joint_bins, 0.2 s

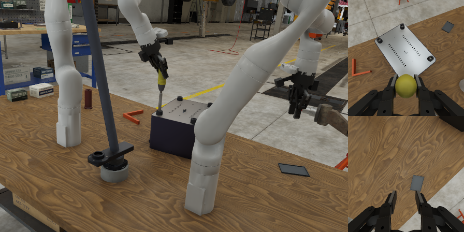R joints -69 26 -68 94 25 77 125, 422 -480 292, 0 0 -100, 79 62 0, 41. L joints 24 -8 -37 114 17 50 -46, 294 37 343, 46 -21 -86, -41 -91 0, 34. Camera -730 -706 627, 79 51 -35, 57 -82 10

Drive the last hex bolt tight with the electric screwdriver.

128 128 128 128 128 128 128 121 128 128 128 128 128 128 128 1
